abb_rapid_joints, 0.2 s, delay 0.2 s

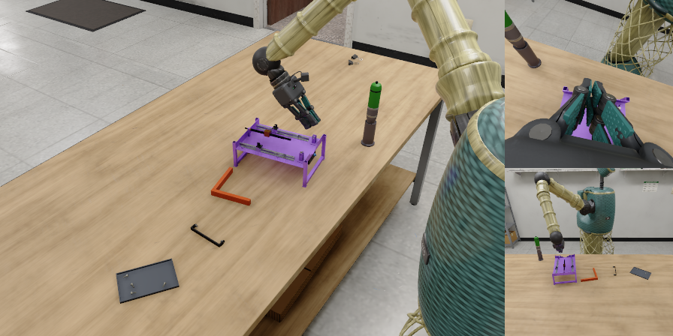R joints 155 51 -16 103 -40 -85 -161, 446 -610 175, -62 22 -75, 40 91 -7, 4. Torso joints 608. Base. Camera 414 646 946, 14 -78 -61, -99 -15 -3
MoveAbsJ [155.4,51.0,-15.8,102.8,-40.3,-85.0,-160.6], vmax, fine, tool0;
g_MoveTo 4.5;
Set_torso [607.5];
Set_base [0.0,0.0,0.0];

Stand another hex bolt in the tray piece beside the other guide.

MoveAbsJ [154.3,53.7,-16.9,101.8,-42.9,-86.8,-167.2], vmax, fine, tool0;
g_MoveTo 0.0;
